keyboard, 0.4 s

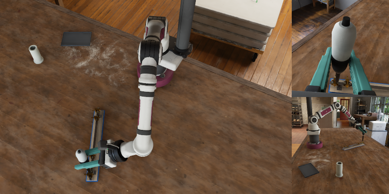R -230 930 356, -88 47 -2, -3 -1 100, 30. Camera 1848, -1 84 55, 100 1 0

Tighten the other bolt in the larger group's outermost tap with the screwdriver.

> w1 x30
